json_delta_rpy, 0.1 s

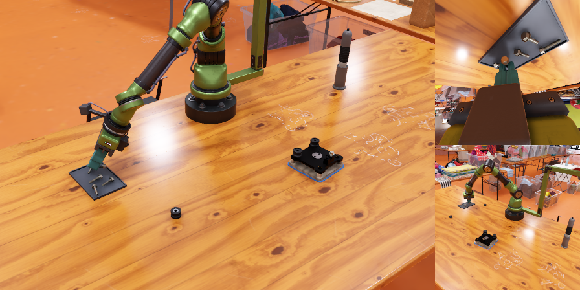R 111 -460 38, -29 -41 -86, 81 -58 0, 5. Camera 1199 -852 815, -68 50 -54, 59 81 1

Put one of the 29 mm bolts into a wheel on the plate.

{"arm": {"position": {"x": 0.7, "y": -0.6, "z": 0.2}, "rotation": {"roll": -0.1, "pitch": 0.0, "yaw": 4.0}, "grip": 0.00}}
